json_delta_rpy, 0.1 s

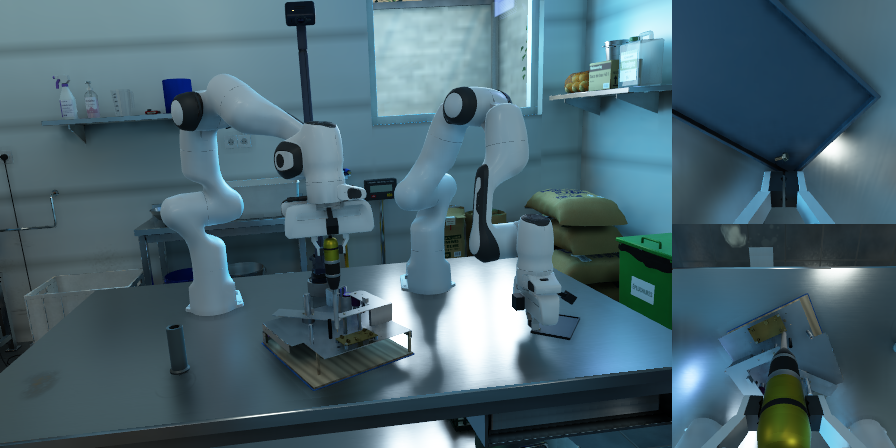R 545 -1 292, 6 1 -100, 0 -100 -1, 35. L 468 523 24, 0 0 -100, 100 -7 0, 2. Camera 1630 -83 572, -98 9 -20, 10 99 -6

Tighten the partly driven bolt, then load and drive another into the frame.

{"right": {"position": {"x": 1.0, "y": -0.3, "z": -2.0}, "grip": 0.31}, "left": {"grip": 0.08}}
